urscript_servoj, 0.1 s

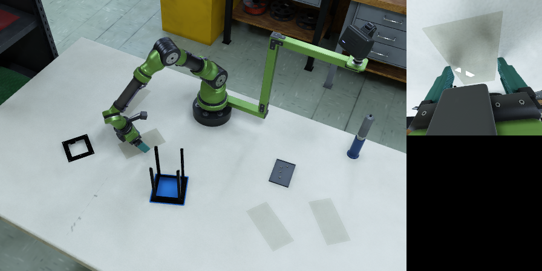R joints 21 39 -11 100 -15 78 -27, 303 -171 29, -36 22 -91, -52 -85 0, 85. Camera 1149 536 1326, -58 -29 -76, -46 89 1
servoj([0.3674, 0.6794, -0.1986, 1.7539, -0.2562, 1.3671, -0.4659])
rq_move(23)

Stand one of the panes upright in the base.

servoj([0.2762, 0.5707, -0.2359, 1.8134, -0.3114, 1.4073, -0.3468])
rq_move(50)
